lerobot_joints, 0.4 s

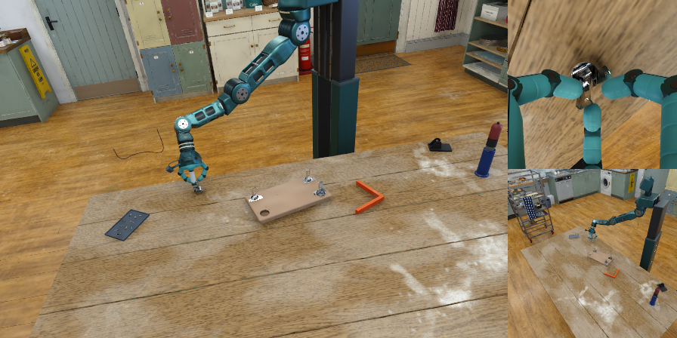R joints -6 53 29 39 -72 100, 641 129 44, -1 0 -100, -23 -97 0, 22, tips 0 -20 136, 17 10 136, -17 10 136. Torso joints 647. Base. Camera 795 1308 870, -27 -78 -56, -91 40 -11
{"j1.pos": -6.4, "j2.pos": 53.5, "j3.pos": 28.7, "j4.pos": 39.5, "j5.pos": -71.9, "j6.pos": 100.5, "grip.pos": 15, "thumb_x.pos": 0.0, "thumb_y.pos": -19.6, "thumb_z.pos": 136.2, "index_x.pos": 16.7, "index_y.pos": 9.6, "index_z.pos": 136.5, "middle_x.pos": -16.6, "middle_y.pos": 9.6, "middle_z.pos": 136.5, "t1.pos": 646.7, "forward.pos": 0.0, "left.pos": 0.0, "turn_left.pos": 0.0}

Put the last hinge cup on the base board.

{"j1.pos": -6.4, "j2.pos": 53.6, "j3.pos": 28.2, "j4.pos": 39.6, "j5.pos": -71.6, "j6.pos": 100.3, "grip.pos": 9, "thumb_x.pos": 0.0, "thumb_y.pos": -14.6, "thumb_z.pos": 136.2, "index_x.pos": 12.7, "index_y.pos": 7.6, "index_z.pos": 136.5, "middle_x.pos": -12.6, "middle_y.pos": 7.6, "middle_z.pos": 136.4, "t1.pos": 646.7, "forward.pos": 0.0, "left.pos": 0.0, "turn_left.pos": 0.0}
